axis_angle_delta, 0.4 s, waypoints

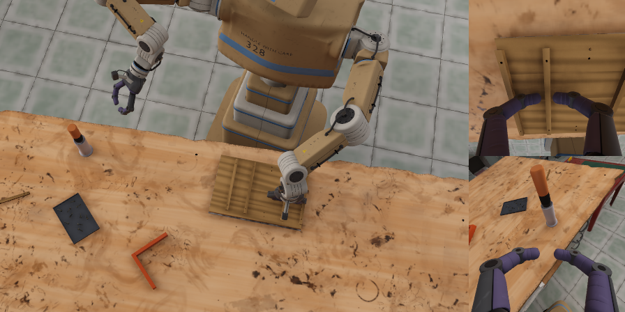R 420 -430 148, 66 -31 -69, -61 -76 -25, 20, tips 0 -19 130, 0 18 131. L 481 194 34, -10 -2 -99, 18 -98 0, 16, tips 0 17 130, 0 -16 130. Base. Camera 1037 183 1742, -35 -11 -93, -36 93 2

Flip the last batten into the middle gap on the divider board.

right position: -2.3 -7.2 -4.6; rotation: 0.32 -0.02 -0.95 25.8; index: 0.0 0.0 0.0
left position: 0.1 0.0 1.2; rotation: 0.07 0.84 0.53 0.1; gripper: 1.7; thumb: 0.0 0.0 0.0; index: 0.0 0.0 0.0
